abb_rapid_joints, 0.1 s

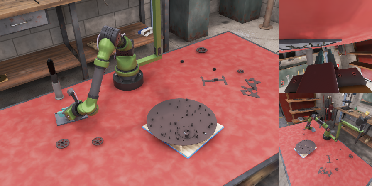R joints 36 49 -17 104 -76 74 -56, 103 -408 41, -78 -41 -48, 47 -88 -1, 17. Camera 1238 -579 917, -72 37 -59, 50 87 -6
MoveAbsJ [36.1,49.0,-16.6,104.2,-75.9,73.6,-55.6], vmax, fine, tool0;
g_MoveTo 16.5;

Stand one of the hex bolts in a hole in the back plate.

MoveAbsJ [31.9,45.0,-17.9,115.2,-84.9,64.2,-45.2], vmax, fine, tool0;
